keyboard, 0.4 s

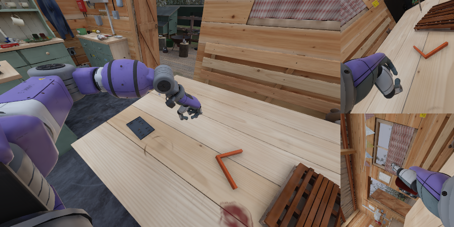R 567 228 128, -67 -35 66, 73 -13 67, 0, tips 68 94 79, 22 45 84, 5 40 77, -11 37 70. L 83 365 348, -1 100 1, -97 0 -24, 4, tips 18 -33 106, 18 -61 108, 7 -44 74, -10 -40 66. Base. Head 36 44. Camera 508, 0 69 73, 100 0 0

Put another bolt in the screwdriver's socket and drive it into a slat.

R> d2 f34
